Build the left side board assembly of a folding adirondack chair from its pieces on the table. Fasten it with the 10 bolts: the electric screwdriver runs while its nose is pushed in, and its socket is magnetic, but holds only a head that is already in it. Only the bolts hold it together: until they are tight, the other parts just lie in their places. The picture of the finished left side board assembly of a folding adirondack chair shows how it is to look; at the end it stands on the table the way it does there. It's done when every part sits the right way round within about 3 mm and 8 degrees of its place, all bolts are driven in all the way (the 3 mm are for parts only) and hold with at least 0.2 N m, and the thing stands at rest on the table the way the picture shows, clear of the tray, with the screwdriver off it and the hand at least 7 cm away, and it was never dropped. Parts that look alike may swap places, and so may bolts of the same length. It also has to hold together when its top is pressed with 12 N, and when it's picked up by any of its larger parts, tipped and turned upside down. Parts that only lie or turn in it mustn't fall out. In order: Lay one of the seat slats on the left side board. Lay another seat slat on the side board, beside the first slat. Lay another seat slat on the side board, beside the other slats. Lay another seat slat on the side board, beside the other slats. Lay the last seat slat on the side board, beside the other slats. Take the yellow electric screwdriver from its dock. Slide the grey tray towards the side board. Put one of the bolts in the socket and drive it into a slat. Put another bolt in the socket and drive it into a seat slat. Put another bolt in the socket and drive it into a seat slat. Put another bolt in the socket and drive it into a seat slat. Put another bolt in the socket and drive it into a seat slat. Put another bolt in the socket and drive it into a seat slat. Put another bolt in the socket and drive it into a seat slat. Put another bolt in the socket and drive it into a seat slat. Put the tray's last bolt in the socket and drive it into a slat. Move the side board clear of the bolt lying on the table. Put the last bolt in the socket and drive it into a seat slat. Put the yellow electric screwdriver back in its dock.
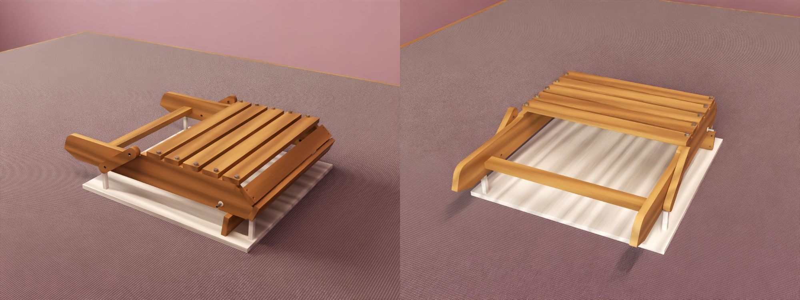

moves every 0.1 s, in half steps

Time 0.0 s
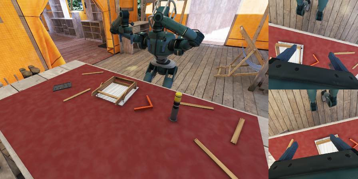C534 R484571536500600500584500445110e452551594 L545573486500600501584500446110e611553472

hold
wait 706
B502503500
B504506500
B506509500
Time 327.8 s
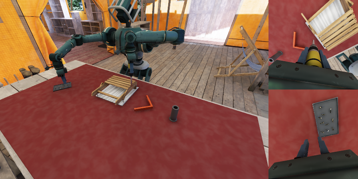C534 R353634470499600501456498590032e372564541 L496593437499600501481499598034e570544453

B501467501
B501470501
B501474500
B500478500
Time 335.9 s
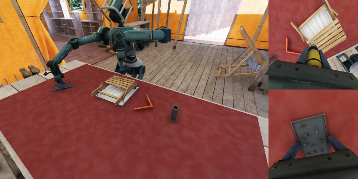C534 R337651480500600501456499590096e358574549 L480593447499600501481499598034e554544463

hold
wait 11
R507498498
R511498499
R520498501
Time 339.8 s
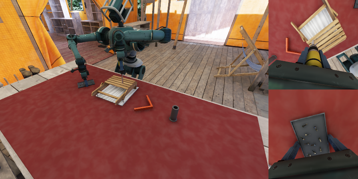C534 R389652491499600500457500590096e355566552 L480593447499600501481499598034e554544463

hold
hold
hold
hold
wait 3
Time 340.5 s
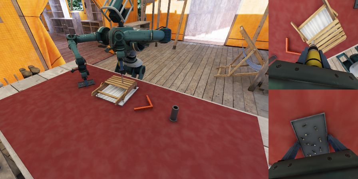C534 R389652491499600500457500590096e355566552 L480593447499600501481499598034e554544463

hold
hold
hold
hold
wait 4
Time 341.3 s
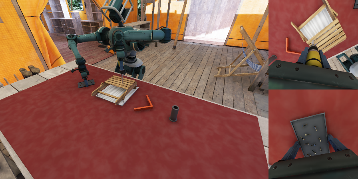C534 R389652491499600500457500590096e355566552 L480593447499600501481499598034e554544463

hold
hold
hold
hold
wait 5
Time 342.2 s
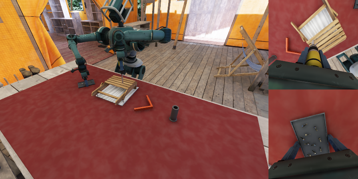C534 R389652491500600500457500590096e355566552 L480593447499600501481499598034e554544463

hold
hold
hold
hold
hold
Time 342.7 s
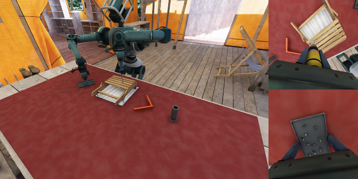C534 R389652491500600500457500590096e355566552 L480593447499600501481499598034e554544463

hold
hold
hold
hold
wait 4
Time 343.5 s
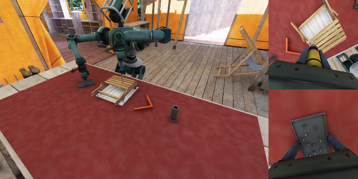C534 R389652491500600500457500590096e355566552 L480593447499600501481499598034e554544463

hold
hold
hold
hold
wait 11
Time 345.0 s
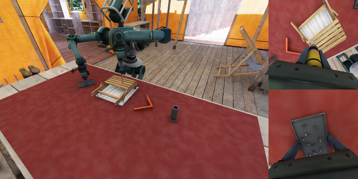C534 R389652491500600500457500590096e355566552 L480593447499600501481499598034e554544463

hold
hold
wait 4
R503500500500500500514 L499498502
L492496504
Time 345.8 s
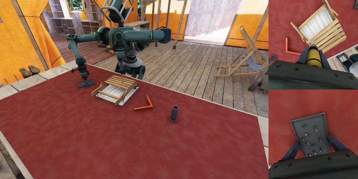C534 R389652491500600500457500590101e355566552 L480593447499600501481499598034e554544463

L478494507
L458492512
L439490519
R498494499 L421488522
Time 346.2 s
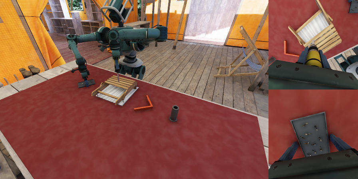C534 R390652491500600500456500590110e355566552 L471591450499600501481499598034e547541461

R498486499 L408486524e418464483
R500474500 L404484529
R499466502500498500460 L406484530
R493460499500490500460 L406484530
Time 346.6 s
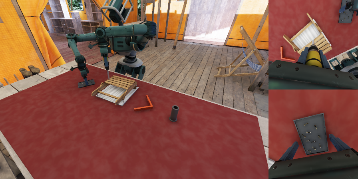C534 R389646491500600500455500589102e355564552 L451589456499600501481499598034e528534458

R484460494500480500460 L406484527
R469464490500466500460 L403482528e406478509
R458470485500452500460 L402482529
R446476483500438500460 L403482533
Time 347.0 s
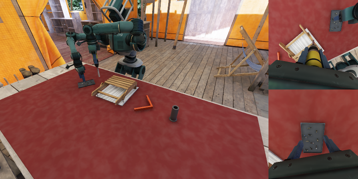C534 R382639489500600500432500574070e354561555 L430585462499600501481499598034e508530459

R440478481500432500460 L406484533
R437480481500428500460 L406484530
R437482481500426500460 L406486527499502502500
R439482482500428500460 L417486524
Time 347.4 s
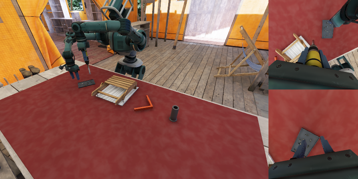C534 R369634486500600500405500530044e353561557 L411582469499600501481499598034e489530465

R440484481500430500461e503496497 L432488521
R448486484500438500500 L453488515e454498526
R458488485499446502500 L469492508
R471490488499462502500 L486494501
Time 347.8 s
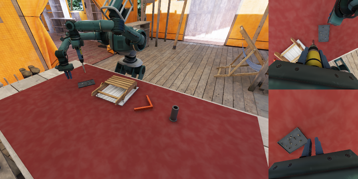C534 R359632483500600500401500489009e353560556 L402581472499600500482499598034e478530471

R482496493502476501500 L496498502
hold
R497498500500496500500
hold
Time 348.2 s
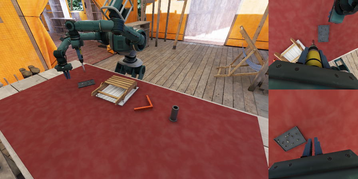C534 R357631482500600501402501481009e354561555 L402581472498600500482499598034e477531471

R500500500
hold
hold
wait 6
B495504500
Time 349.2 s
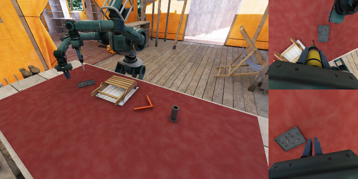C534 R358631482500600501402500481009e354561555 L402581472498600500481499598034e477531471

B487511500
B477520499
B469527499
B464531499
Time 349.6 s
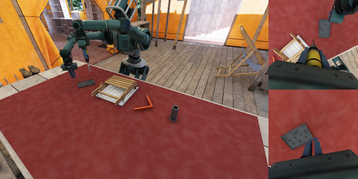C534 R370631486500600501402501482009e364561558 L414581476499600500482499598034e487531474

B462531499
B465529498
L500498500 B472524499
B481517499
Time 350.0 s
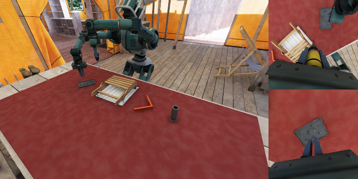C534 R387631491500600501402500482009e382561564 L431580481498600500482499598034e505531479

B491508500
hold
hold
hold
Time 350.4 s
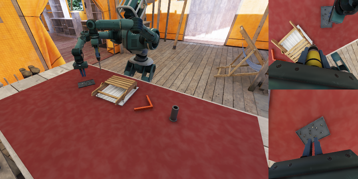C534 R388631492500600501402500482009e385561565 L432581481499600500482499598034e508531480

hold
hold
hold
hold
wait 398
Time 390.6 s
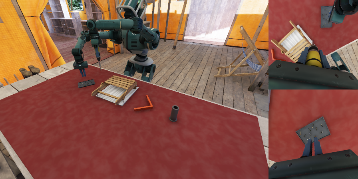C534 R389631492500600501402500482009e385561564 L433581481498600500482499598034e508531480

R503502500500506500500
R507506501500514500500
R515512504500528500500
R522518505500544500500
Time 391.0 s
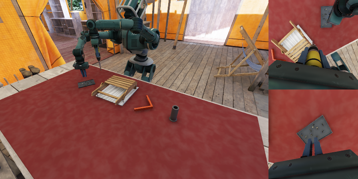C534 R391633492500600501400500496009e385561564 L433581481498600500482499598034e508531480

R529526506500558500500
R535530506499566502500
R532534506499562502500
R525536505500550500500
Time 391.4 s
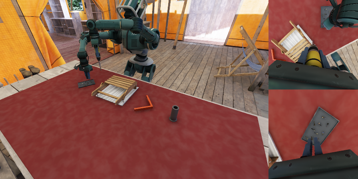C534 R397639493500600500408500539009e385563564 L433581481498600500482499598034e508531480

R515538504500534500500
R509534502500520500500
R504526501
R502516501
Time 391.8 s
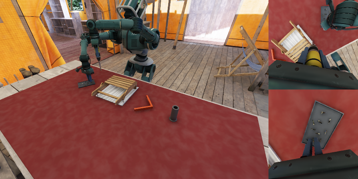C534 R399646493500600500414500551009e386566563 L433581481498600500482499598034e508531480

R500508500
R500502500
hold
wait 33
R500502500
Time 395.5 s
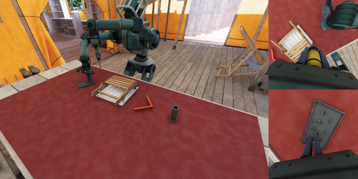C534 R399647493500600500414500550009e386566563 L433581481498600500482499598034e508531480

R500506500
R500510500
R500512500
R501514498500498500500
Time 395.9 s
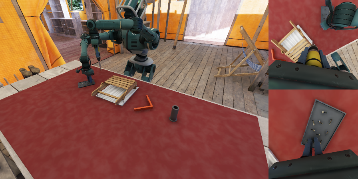C534 R399648493500600500414500550009e386567563 L433581481498600500482499598034e508531480

R501514498
R500512500
R500508500
R500504500
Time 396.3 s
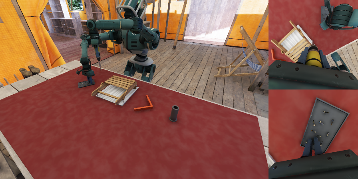C534 R399651493500600500413500550009e386569562 L433581481498600500482499598034e508531480

R500502500
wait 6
R500502500500500500497
hold
R499500502500500500497
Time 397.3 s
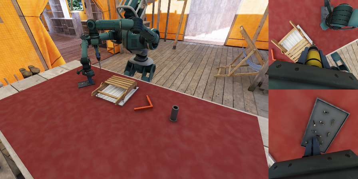C534 R399651493500600500413500549003e386569562 L433581481498600500482499598034e508531480

hold
hold
hold
R500500500500500500505
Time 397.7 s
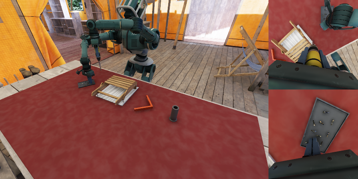C534 R399651493500600500413500549002e386569562 L433581481498600500482499598034e508531480

hold
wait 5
R500496500
R500490500
R500480500
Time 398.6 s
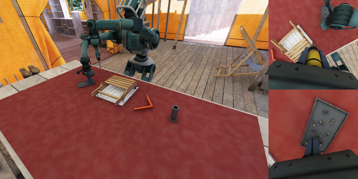C534 R399650493500600500413500549002e386568562 L433581481498600500482499598034e508531480

R500470500
R500464500
R500464500
R501472498e500480500
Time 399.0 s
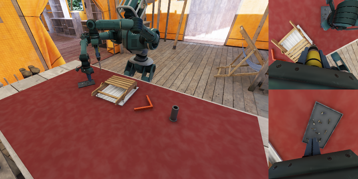C534 R399643493500600500413500549002e385565563 L433581481498600500482499598034e508531480

R501482498
R500490500
hold
hold
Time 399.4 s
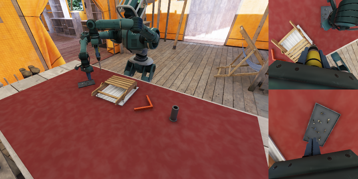C534 R399641493500600500413500549002e385563563 L433581481498600500482499598034e508530480

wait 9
R500500500500502500500
R504498498498506496500
R507496498493514489500
R515494497488528480500
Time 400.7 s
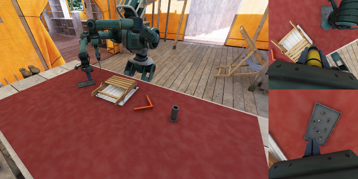C534 R399640493503600498416504554002e385563565 L433581481498600500482499598034e508530480

R524492497485540469500 L499500504
R531490495485548459500 L499500507
R532486493486554451500 L499502510
R535484493489556446500 L498502512
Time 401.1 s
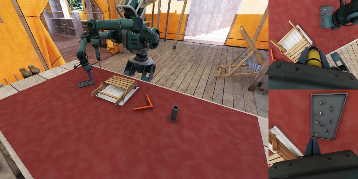C534 R405638491527595483442530576002e381568573 L432581482498600500482499598034e508530480

R535482493492556441500 L497504513
R534482494497554439500 L498504514
R531480495501550438500 L498502514
R529478493505544436500 L497502513
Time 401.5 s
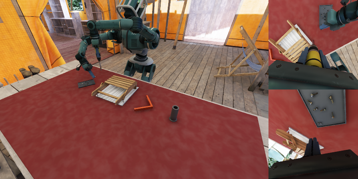C534 R412634490553576464492547588002e379575583 L432582485498600500482499598034e508530480

R529478493509542431500 L497502513
R529478493511536431500 L497504513
R529476496513532429500 L497504513
R528476498516526429500 L497504513
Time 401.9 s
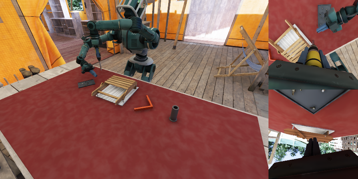C534 R418629488573547451538532587002e379584588 L431583488498600500482499598034e507530481

R528480498516522432500 L497504513
R529482493515514442500 L497506513
R528486489511508457500 L498510509
R524490487506504474500 L500512506
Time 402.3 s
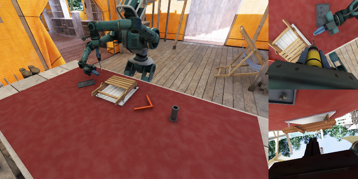C534 R423626487581520445556504583002e382592589 L431585490498600500482499598034e506530481

R524496487502502488500 L500514503
R518498491 L500510503
R510500495 L500506500500498500500
R504500498
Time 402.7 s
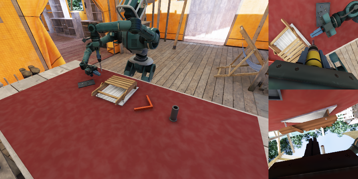C534 R427625485582516444556500583002e383594588 L431588491498600500482499598034e506531481

hold
hold
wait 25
L498498499
L495500493500498500500
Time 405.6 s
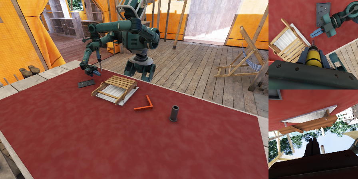C534 R427625485582516444556500583002e383594588 L431588490498600500481499598034e506531481

L490500487500496500500
L487502481498496499500
L484504481498496499500
R500500500 L486504486499494502500
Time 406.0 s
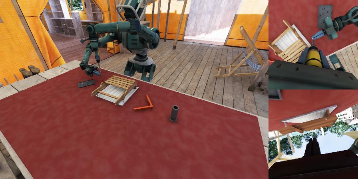C534 R427625485582516444556500583002e383594588 L428588487499600500479500598034e503533482

L491504489
L495502493
L497502497
L500502500
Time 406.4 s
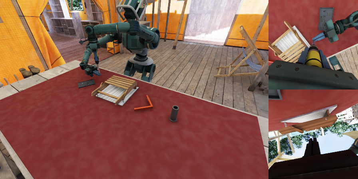C534 R427625485581516444556500583002e383594587 L427589485498600500477500597034e502534482

hold
L500502500
hold
L500500500
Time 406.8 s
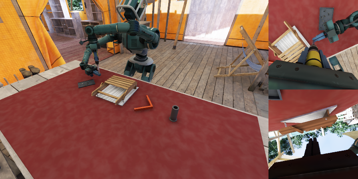C534 R427625485581516444556500583002e383594587 L427590485498600500477500597034e502534482

L501498498500496500500
L504498498500488500500
L503498500500484500500
L502500504500484500500
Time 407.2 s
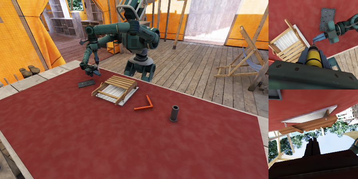C534 R427625485582516444556500583002e383594587 L427590485498600500470500595034e503534481

L500500506500484500500
L499500504500484500500
L497498503500482500500
L497496500501484498500
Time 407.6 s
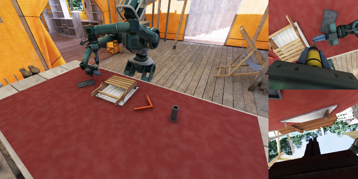C534 R427625485582516444556500583002e383594587 L427590486499600499459500591034e502533482

L498498499500504500500
L501498498502536501500
L501498498502532501500
L502498501502498501500
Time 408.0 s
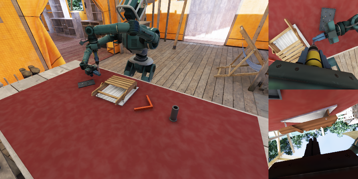C534 R427625485581516444556500583002e383594587 L427590485499600500471500596034e502534481

L500498503500480500500
L500496503500490500500
L500496500500502500500
hold
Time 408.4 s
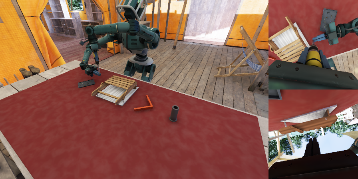C534 R427625485582516444556500583002e383594588 L427590486499600499464500593034e502534482

hold
hold
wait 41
R500500500502500501514
R500500500502500501508
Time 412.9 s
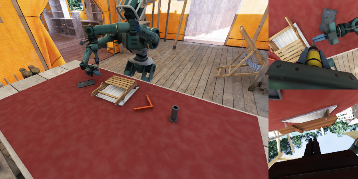C534 R427625485581516444556500583008e383594587 L427590486499600499465500594034e502534482

R500500500500500500500
R500500500
hold
R499498502
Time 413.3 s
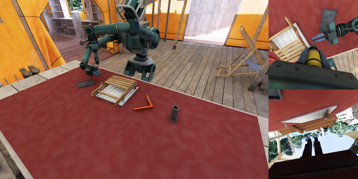C534 R427625485581516444556500583010e383594587 L427590486499600499465500594034e502534482

R493498505499500502500 L502498501
R486500507492498509500 L509498502500502500500
R482504509484496518500 L519498506500504500500
R478506510476492532500 L539500510500508500500
